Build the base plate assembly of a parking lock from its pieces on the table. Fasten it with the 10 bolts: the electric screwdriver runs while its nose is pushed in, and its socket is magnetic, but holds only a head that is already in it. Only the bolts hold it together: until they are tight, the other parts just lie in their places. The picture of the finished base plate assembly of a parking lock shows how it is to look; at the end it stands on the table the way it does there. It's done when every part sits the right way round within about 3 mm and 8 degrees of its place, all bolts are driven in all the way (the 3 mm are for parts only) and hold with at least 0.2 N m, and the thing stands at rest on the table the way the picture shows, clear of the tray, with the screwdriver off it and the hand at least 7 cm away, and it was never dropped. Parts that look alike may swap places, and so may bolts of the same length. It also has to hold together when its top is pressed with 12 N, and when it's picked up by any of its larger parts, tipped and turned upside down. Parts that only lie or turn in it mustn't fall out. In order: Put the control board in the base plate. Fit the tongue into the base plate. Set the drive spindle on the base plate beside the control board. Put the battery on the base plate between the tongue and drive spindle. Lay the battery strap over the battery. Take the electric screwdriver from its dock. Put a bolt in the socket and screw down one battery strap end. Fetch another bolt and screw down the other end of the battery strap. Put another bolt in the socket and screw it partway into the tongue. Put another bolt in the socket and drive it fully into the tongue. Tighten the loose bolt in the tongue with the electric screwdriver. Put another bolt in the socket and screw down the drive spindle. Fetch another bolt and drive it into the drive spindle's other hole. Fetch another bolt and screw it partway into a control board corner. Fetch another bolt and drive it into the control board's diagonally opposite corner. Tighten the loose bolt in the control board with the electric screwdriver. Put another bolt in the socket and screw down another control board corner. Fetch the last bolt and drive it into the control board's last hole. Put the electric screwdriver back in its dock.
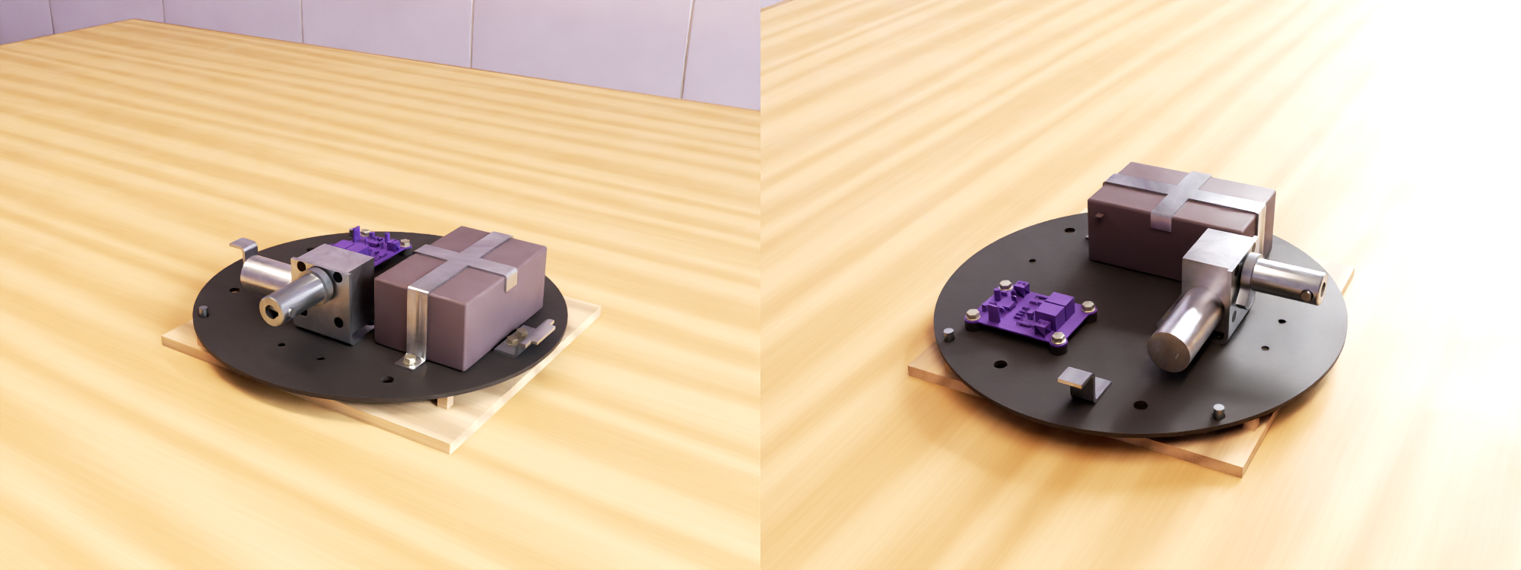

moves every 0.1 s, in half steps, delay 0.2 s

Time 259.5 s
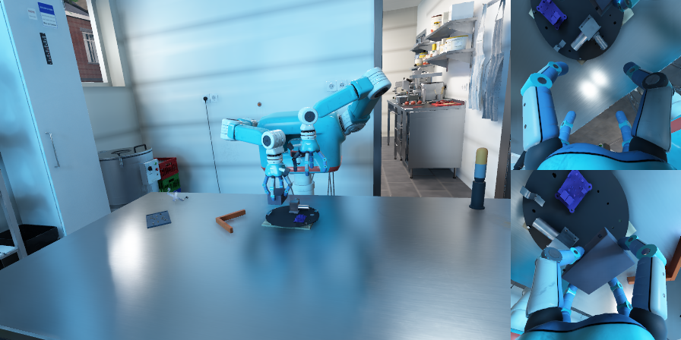C514 R515599520499600499407499536047t500470623i547500623m500530623r454500623e472538579 L550579537499600501405499532101t500557623i557500623m500443623r443500623e617501546

R500526503t500528487i450507478r550507477
R500510503i450507478r550507477
Ri450507478r550507477
Ri450507477m500453466r550507476
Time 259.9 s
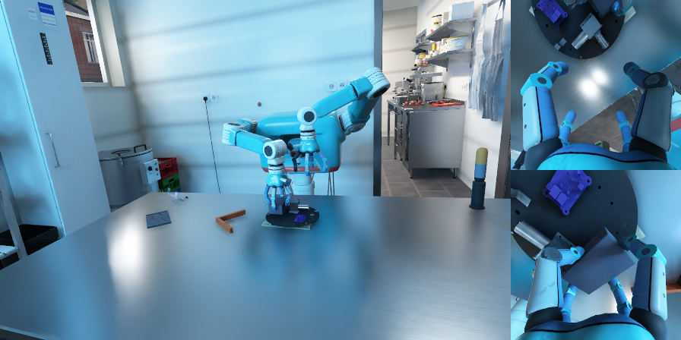C514 R515606520499600499407499536047t500470623i547500623m500530623r454500623e473542579 L550580537500600501405499532101t500557623i557500623m500443623r443500623e617501546

Ri450507477r550507476
Ri450507477m500454467r550507476
Ri450507477m500454468r550507476
Ri450507477r550507476
Ri450507477m500454467r550507476
Ri450507477r550507476
Ri450507477r550507476
Ri450507477r550507476
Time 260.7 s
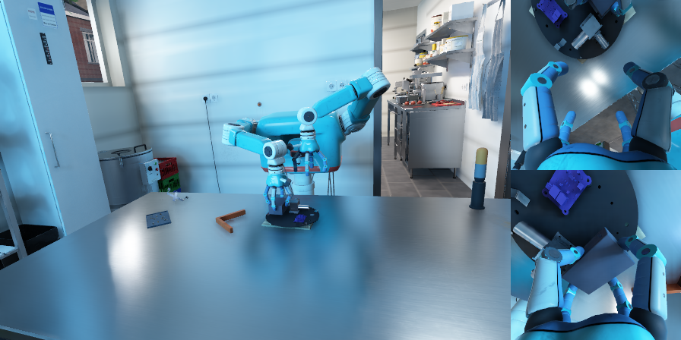C514 R515606520499600499407499536047t500470623i547500623m500530623r454500623e473542579 L550580537499600501405499532101t500557623i557500623m500443623r443500623e617501546

Ri450507477r550507476
Ri450507477r550507476
R500498503i450507477r550507476
R500502503i450508477r550507476
R500506503497500500500i450508477r551507476
R501508501i450508477r551507476
R501508501i450508477r551507476
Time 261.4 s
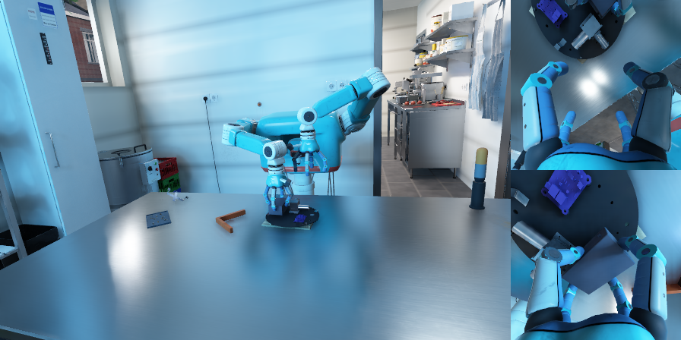C514 R515607521499600499407499536047t500470623i547500623m500530623r454500623e472542579 L550580537499600501405499532101t500557623i557500623m500443623r443500623e617501546

R501506501i450508477r551507476
R500502500i450508477r551507476
R499500501i451508477r551507476
R500500503i451508477r551507476
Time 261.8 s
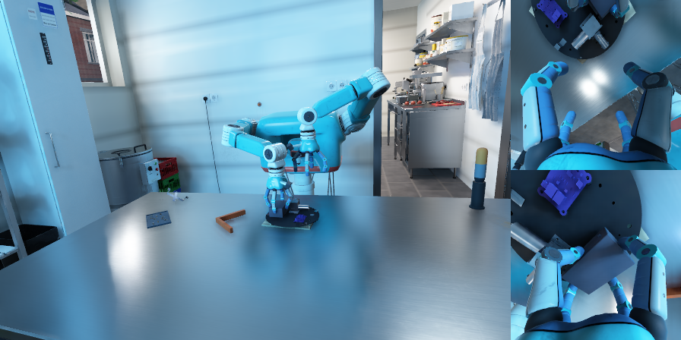C514 R515609520499600498407500536047t500470623i547500623m500530623r454500623e472543579 L550580537499600501405499532101t500557623i557500623m500443623r443500623e617501546

R501500501i451508477r551507476
Rt500527487i451508478r551507476
Ri451508478r551508476
Ri451508478r551508476
